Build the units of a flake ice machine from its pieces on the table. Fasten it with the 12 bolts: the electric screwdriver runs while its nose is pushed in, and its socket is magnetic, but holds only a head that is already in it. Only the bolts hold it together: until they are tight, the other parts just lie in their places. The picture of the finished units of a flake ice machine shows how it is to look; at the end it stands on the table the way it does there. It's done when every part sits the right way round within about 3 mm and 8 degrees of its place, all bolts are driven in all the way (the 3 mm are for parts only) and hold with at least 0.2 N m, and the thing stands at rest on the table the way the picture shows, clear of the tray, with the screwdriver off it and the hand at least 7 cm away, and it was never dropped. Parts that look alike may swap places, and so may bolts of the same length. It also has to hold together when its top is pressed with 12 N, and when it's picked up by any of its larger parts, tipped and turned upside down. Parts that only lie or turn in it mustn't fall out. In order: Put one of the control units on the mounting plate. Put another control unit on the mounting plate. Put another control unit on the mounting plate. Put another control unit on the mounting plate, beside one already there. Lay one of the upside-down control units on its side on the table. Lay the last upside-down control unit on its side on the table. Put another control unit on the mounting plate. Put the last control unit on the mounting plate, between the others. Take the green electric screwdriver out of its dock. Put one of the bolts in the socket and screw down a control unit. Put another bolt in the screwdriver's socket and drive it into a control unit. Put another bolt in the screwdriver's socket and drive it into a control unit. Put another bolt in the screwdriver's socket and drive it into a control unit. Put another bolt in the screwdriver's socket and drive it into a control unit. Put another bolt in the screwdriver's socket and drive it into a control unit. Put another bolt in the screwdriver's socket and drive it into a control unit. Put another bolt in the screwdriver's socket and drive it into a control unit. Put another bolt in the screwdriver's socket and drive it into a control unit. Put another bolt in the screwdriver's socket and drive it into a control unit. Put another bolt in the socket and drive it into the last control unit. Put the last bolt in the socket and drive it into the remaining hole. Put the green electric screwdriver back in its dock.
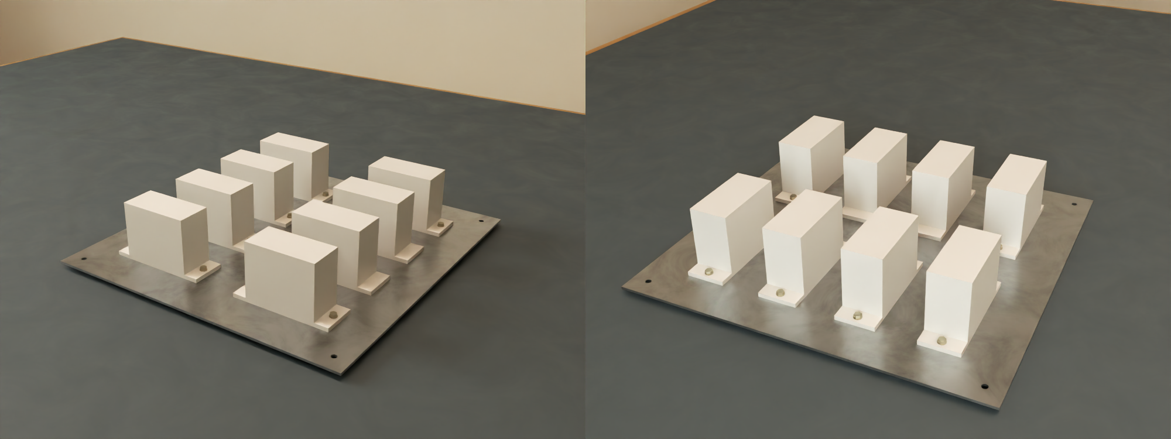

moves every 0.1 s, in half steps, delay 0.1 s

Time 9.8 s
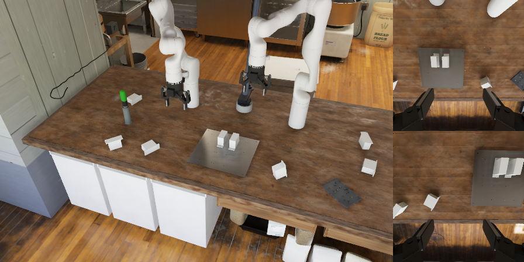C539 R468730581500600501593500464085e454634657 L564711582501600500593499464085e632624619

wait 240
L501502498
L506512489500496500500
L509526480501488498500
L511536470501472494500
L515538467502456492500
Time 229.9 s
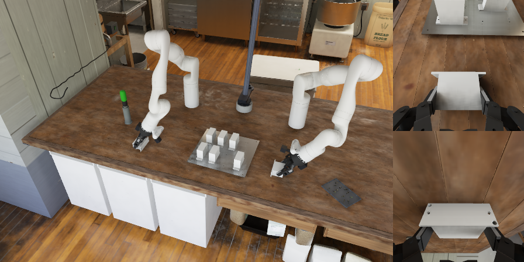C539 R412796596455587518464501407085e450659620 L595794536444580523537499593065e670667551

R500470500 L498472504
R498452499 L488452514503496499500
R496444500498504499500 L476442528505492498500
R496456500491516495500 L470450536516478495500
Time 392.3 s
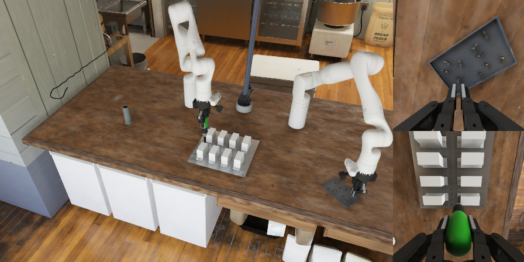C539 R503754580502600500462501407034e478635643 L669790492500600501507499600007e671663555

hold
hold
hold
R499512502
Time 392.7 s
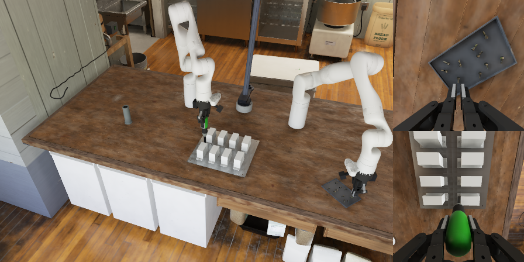C539 R503754580502600500462501407034e478635643 L669790492500600501507499600007e671663555

hold
hold
R499510502
hold
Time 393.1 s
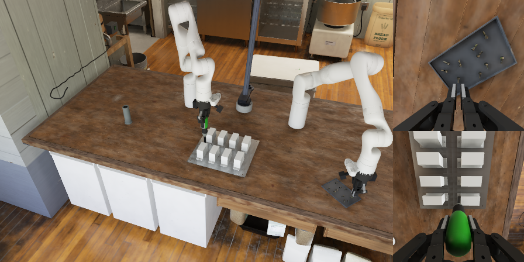C539 R503755580502600500462501407034e478635642 L669790492500600501507499600007e671663555

hold
R499512502
hold
hold
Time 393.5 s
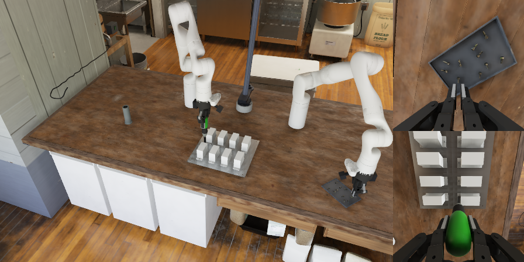C539 R503755580502600500462501407034e478635642 L669790492500600501507499600007e671663555

R499510502
hold
hold
R499512502
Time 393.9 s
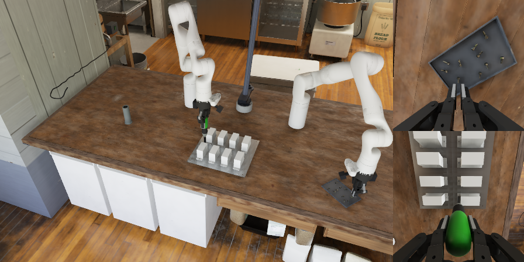C539 R503755580502600500462501407034e478635642 L669790492500600501507499600007e671663555

hold
L500504500
L501508498
L501514498
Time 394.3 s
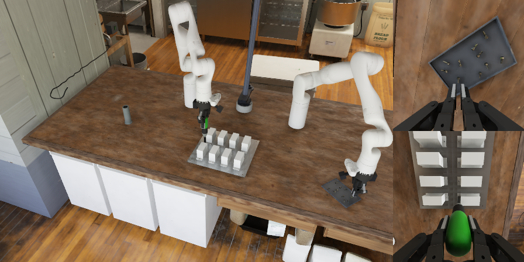C539 R503755580502600500462501407034e478635642 L669791492500600501506499600007e671664554

L501514498
L501516498
L500516500
L500514500
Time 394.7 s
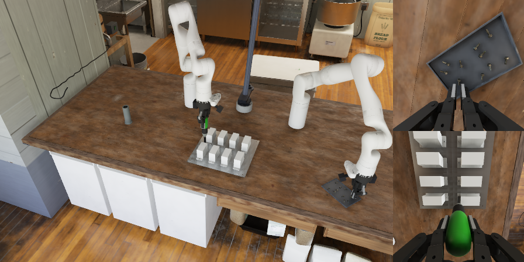C539 R503755580502600500462501407034e478635642 L669794492500600501506499600007e671666553

L500508500
L502506501
hold
hold
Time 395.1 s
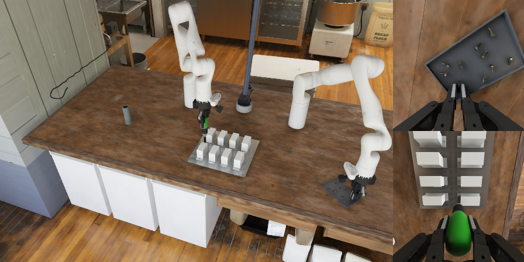C539 R503755580502600500462501407034e478635642 L669795492500600501507499600007e671666553

L502506501500500500495
hold
hold
hold
hold
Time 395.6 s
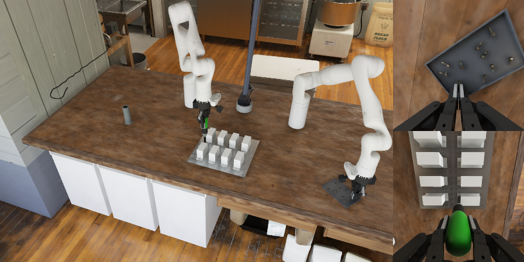C539 R503755580502600500462501407034e478635642 L669795492500600500507500600001e672666553

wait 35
R499506502 L499502502
R499494502 L498488504
R497476501 L492470507
R497454501 L471450512502502501500
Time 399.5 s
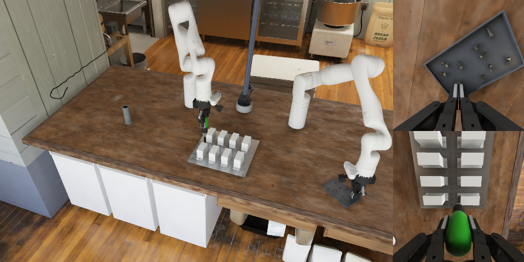C539 R503753581502600500462501408034e478635643 L669792493500600501507499600001e671664554

R498428499 L448448522505504503500
R504420497 L424464532510510507500
R509428500 L413478540514518512500
R522442501 L409486542518524517500e489504492
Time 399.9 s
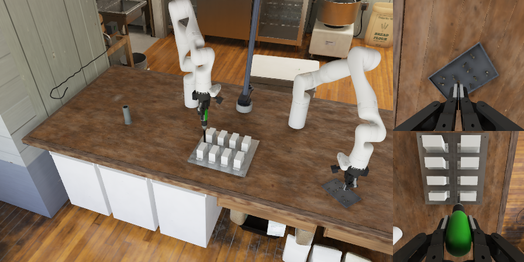C539 R503739581502600500462500408034e479632649 L655784499496600507514494599001e667659557

R543458500497500496500 L411484543520528522500
R568478500492500494500 L413484544521528525500
R584488499485500490500 L413486549523528526500
R597496502481500485500 L415486550520528526500
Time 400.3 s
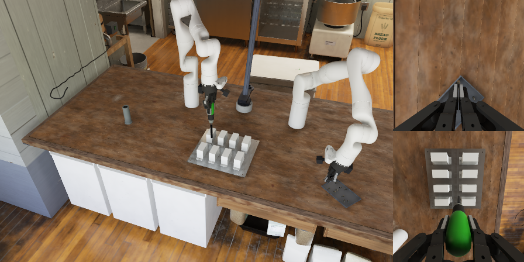C539 R516733581506600495462497408034e482631652 L637781508483596522535484592001e667662555

R598494500476500481500 L416486555519528528500
R600496499476500481500 L417488558517528532500
R600496499476500481500 L421486560516528534500
R602496500476498481500 L423488563518528534500
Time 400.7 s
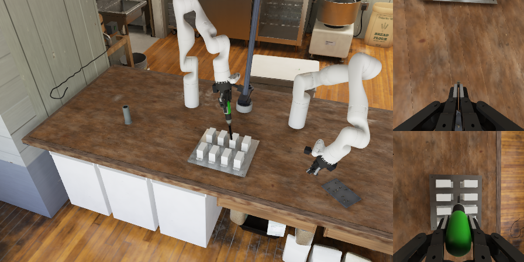C539 R537734580518596479461488409034e484628658 L620778520470587538557484581001e669667551

R599494501476498481500 L426488567516526534500
R595492501478500482500 L428488568515524535500
R588492501481500485500 L429484569513522534500
R574492501485500490500 L430486572511518531500
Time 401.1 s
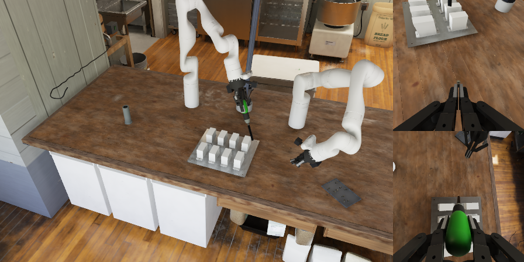C539 R557733580530589465459479411034e488627661 L605775534459574554573492568001e673674548

R559496500492500494500 L429488573507514524500
R539498498496500495500 L433488571505508516500
R526498498 L437488566
L448492556501500503500
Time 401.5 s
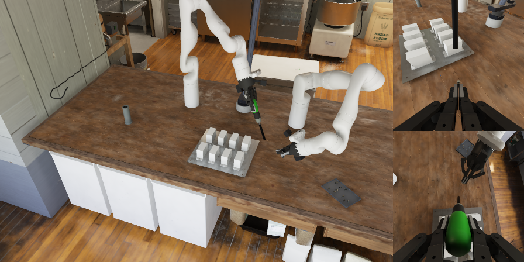C539 R566733580532587462459477412034e492628660 L591772549454566560578498562001e672674547

R504498500 L459498546
L473502533
L484500521
hold
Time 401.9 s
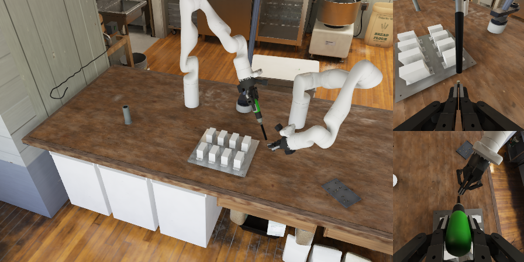C539 R567733580533587462459477412034e492628660 L584772557454566560578499562001e670672548

L499500502
hold
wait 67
R501500498
R503504495
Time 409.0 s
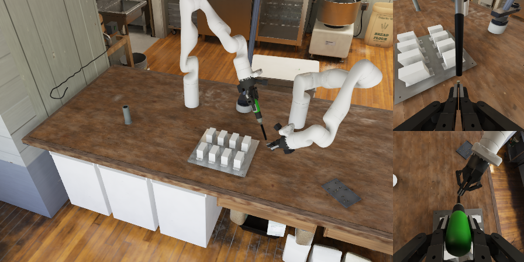C539 R567733580533586462459477412034e492628660 L584772557454566560578499562001e670672548

R504506493
R504508493
R506508494 L500498500
R505508496
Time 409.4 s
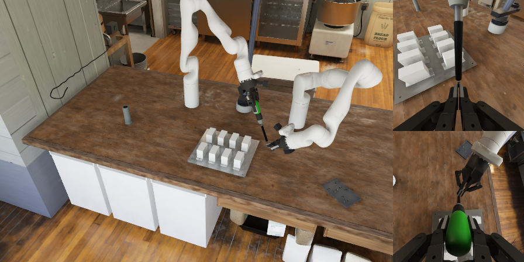C539 R568735578533587462459477412034e493629657 L584772557454566560578499562001e670672548

R503506495501504498500
R502504496504514493500
R501502498508524489500
R499500502509530487500
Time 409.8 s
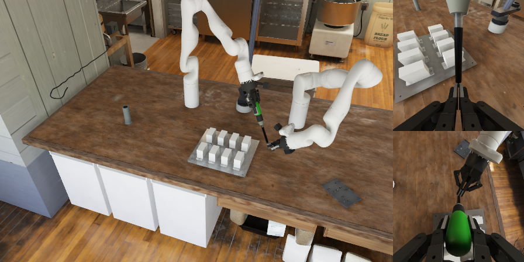C539 R568736578533586462450482415034e494629657 L584772557454566560578499562001e670672548

R502498501511532488500
R500498500509532487500
R500500500510532485500
R499500502510532485500
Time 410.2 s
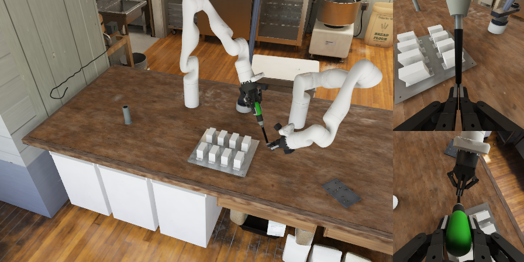C539 R568736578533586461430494428034e495629658 L584772557454566560578499562001e670672548

R500498500511532488500
R500498500511530488500
R498500499512530486500
R500500500512532486500
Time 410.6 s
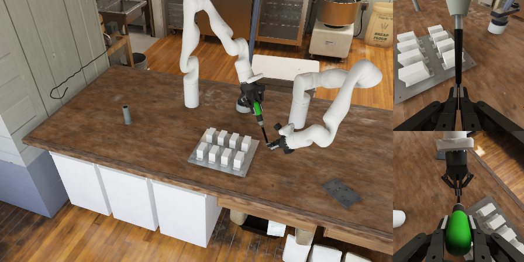C539 R569735578533586461416507446034e496628659 L584772557454566560578499562001e670672548

R502500501511532488500
R500500500509532487500
R500500500512532486500
R501500498512532486500
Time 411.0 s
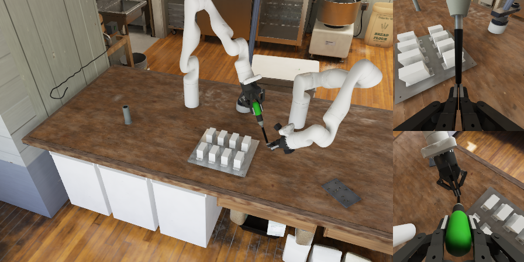C539 R569735578532586461407520468034e498628661 L584772557454566560578499562001e670672548

R501500498511530488500
R500500500509530487500
R500498500511532488500
R502498501511532488500
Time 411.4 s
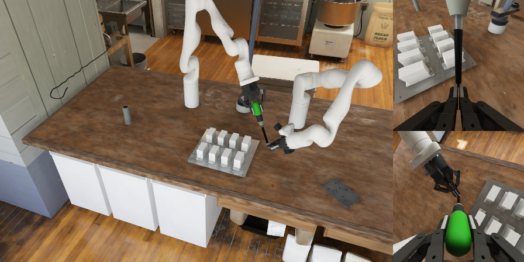C539 R570735578531586461405530491034e500628662 L584772557454566560578499562001e670672548

R501500498512532486500
R498500499510532485500
R500500500509532487500
R500498500511530488500
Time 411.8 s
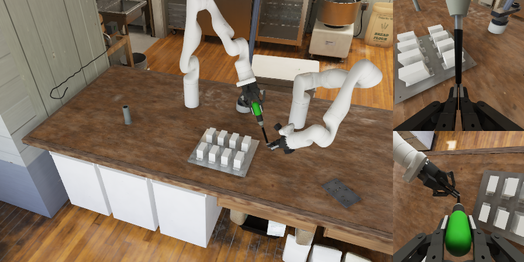C539 R570735577531586460410540516034e501628663 L584772557454566560578499562001e670672548

R499498497511526488500
R499500497506516492500
R502500501
hold
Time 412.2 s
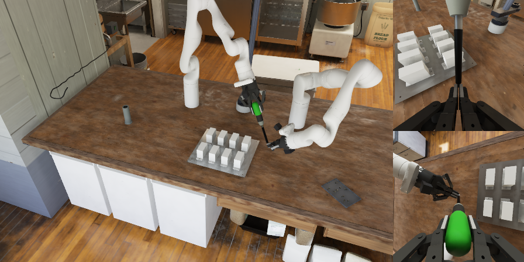C539 R570734577531587461415543529034e502628663 L584772557454566560578499562001e670672548

R500500500500500500500
hold
hold
hold
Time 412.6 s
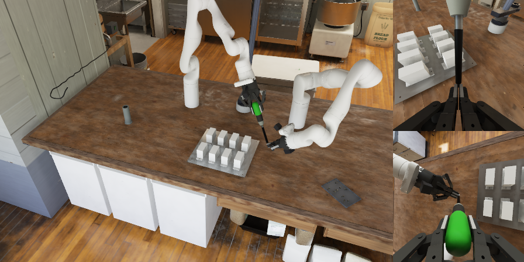C539 R570734577531587460415543529034e502628663 L584772557454566560578499562001e670672548

hold
hold
hold
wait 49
L500500500500500500514
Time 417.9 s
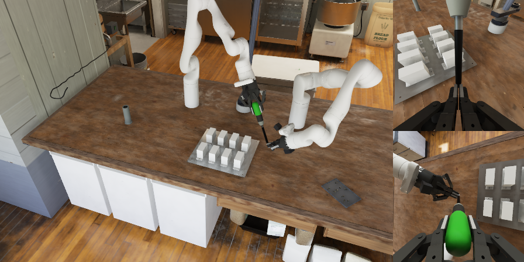C539 R570735577531587460415543529034e502628663 L584772557454566560578499562001e670672548

L500500500500500500505
hold
hold
hold
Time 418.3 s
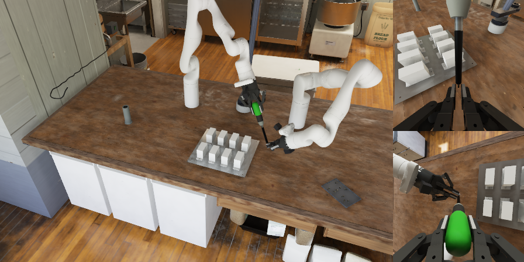C539 R570735577530587461415543529034e502628663 L584772557454566560578499562011e670672548

hold
R497494501 L502500496
R491486504 L510500485
R480478503499498502500 L524502472
R465482493500492504500 L542504455502496496500
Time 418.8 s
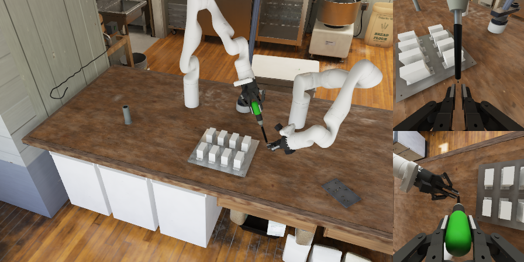C539 R569732578530587461414543528034e500627665 L587772554454566559578499562011e671672548

R453490482500486509500 L555506443506490489500
R447496476500478513500 L558508442511476474500
R452498479499468520500 L552506453515464463500
R452500479499464522500 L543504462518458458500
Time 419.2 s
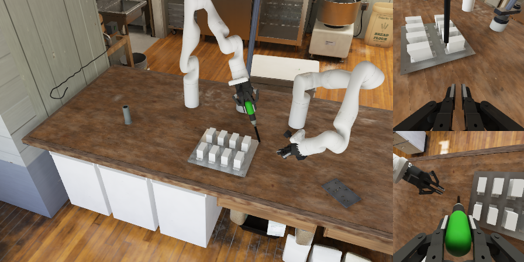C539 R558731574527590465407534514034e497628662 L598773543455569557566482573011e671672548

R457500479499462522500 L537504468518456458500
R455498478500460521500 L530504473518454458500
R457500479500460521500 L529504475516454457500
R453500477500460521500 L527504476515452458500
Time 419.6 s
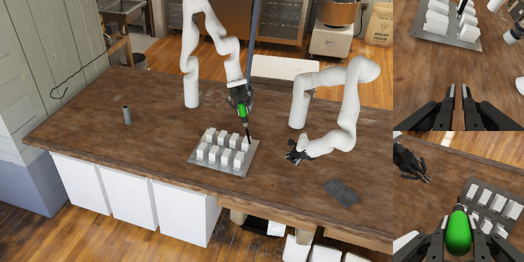C539 R549732570522594472403519487034e495630656 L604774537459575552530457585011e665666550

R455500478501458519500 L527504476514452460500
R453500477504456518500 L528504477513452462500
R456498477504456518500 L528504477513452464503
R457498479504456518500 L529504475510450464500
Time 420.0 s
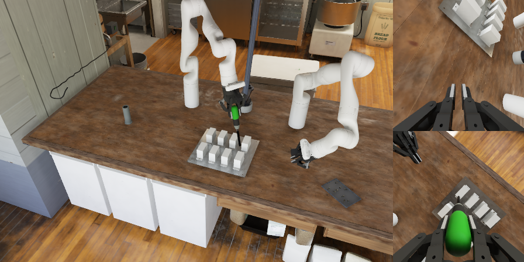C539 R539732566516597481410506457034e493633648 L610775531463580547485445583012e659661552

R457500479505456516500 L526506477512450465497
R455502478506456514500 L526504477512448465500
R453500477508456515500 L527504478511448467500
R452500479509454514500 L528502477508448468500
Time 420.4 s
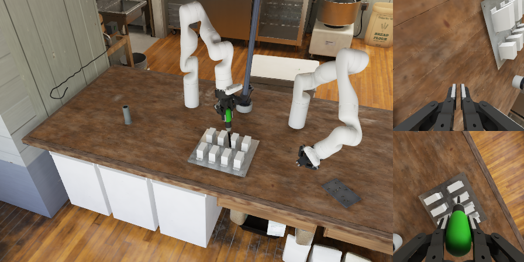C539 R528732562510599489428499430034e491637639 L616776526468585541444448564008e653658554

R454500480507454513500 L527504478507448470500
R450502478508456511500 L527506478507448470500
R451502476509460509500 L527506478507446470500
R448510475508472506500 L526504477506446472500
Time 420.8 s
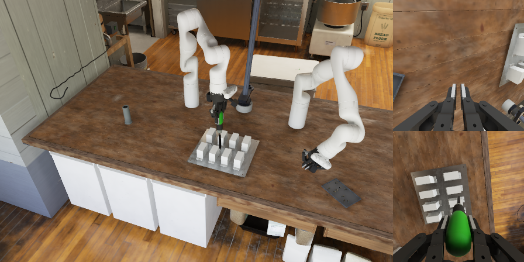C539 R518732557504600498454500411034e488643630 L622778521472590534414461534007e647656555

R455522478504482505500 L526504477505446473500
R471538487501490503500 L527504478504446475500
R487552495 L525504479504446475500
R496558500 L526502477502444476500
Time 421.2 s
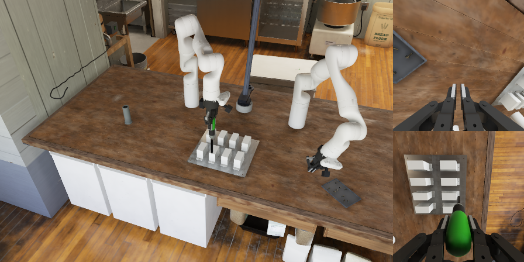C539 R511740554502600500462500407034e486646626 L628778517477593527403477495007e642654556

R500554500 L526504477502444476500
R502540501 L528502477501444478500
R501524503 L526504477502444479500
R501510503 L526504477501442480500
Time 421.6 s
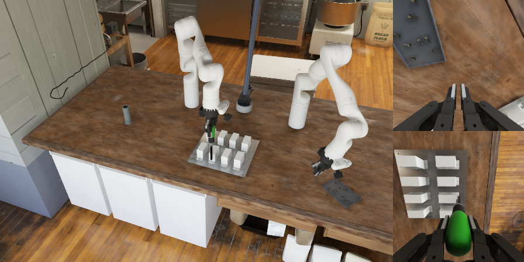C539 R511749554501600500462500407034e485647624 L634779512483596521411493456007e637654557

L525504475499442481500
L528504477499442481500
L526502477498442483500
L526502477495442484500
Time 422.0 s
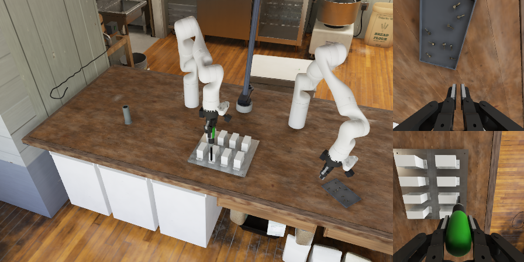C539 R511749554502600500462500408034e485647624 L639780507488598513437503423007e632654557

L527504478495440484500
L528502477494440486500
L529504475495440488500
L533506472495440488500e471514491
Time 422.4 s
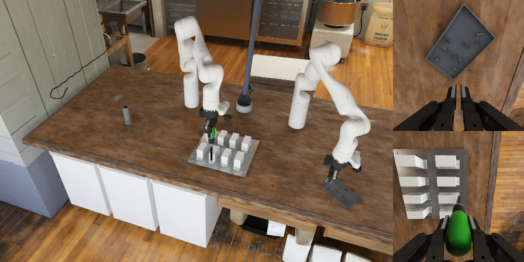C539 R511749554502600500462500408034e485647624 L645780503494600506476504403007e627655557

L535508469492440489500
L539512464491446491500
L545518463495456493500
L537530468497474496500
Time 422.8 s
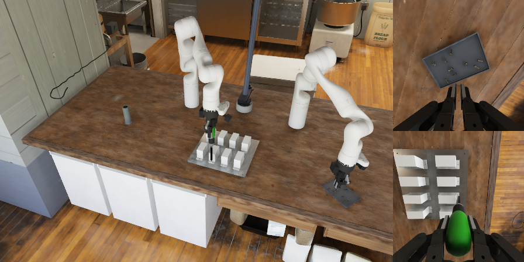C539 R511749554502600500462500408034e485647624 L653782496499600500515500401007e623659553

L527540476
L514538487
L503528495
L503514499498500499500
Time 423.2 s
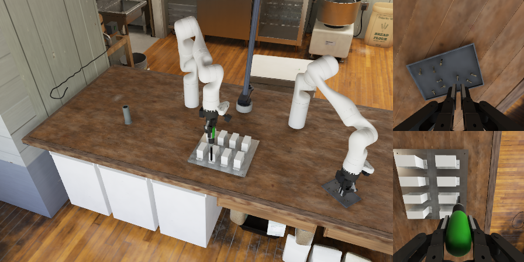C539 R511749554502600500462500408034e485647624 L657790492500600499519499402007e625665548

hold
hold
hold
hold
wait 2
